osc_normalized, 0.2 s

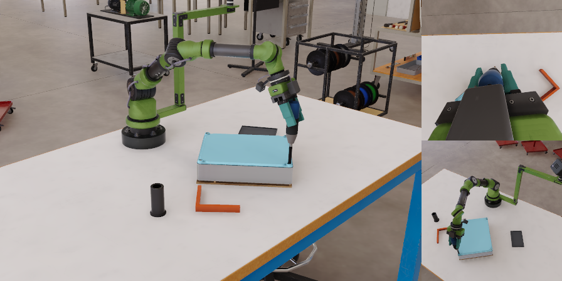R 633 100 232, 45 6 -89, 17 -99 1, 41. Camera 1523 -1155 803, -65 65 -39, 71 71 0

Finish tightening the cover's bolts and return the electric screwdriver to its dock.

[-0.009, 0.002, -0.021, 0.000, 0.000, 0.000, 0.97]
